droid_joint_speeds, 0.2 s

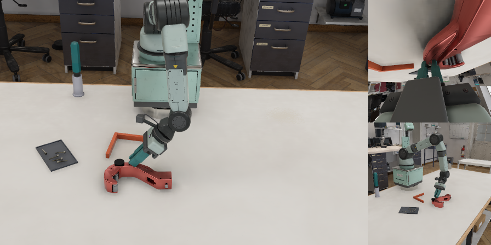R joints -5 59 6 112 -77 46 -12, 419 -104 51, 2 -65 -76, 100 4 0, 13. Camera 1730 -38 1091, -83 6 -56, 4 100 5

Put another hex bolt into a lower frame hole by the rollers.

[0.02, -0.17, 0.03, 0.09, 0.09, 0.04, -0.11, 0.86]
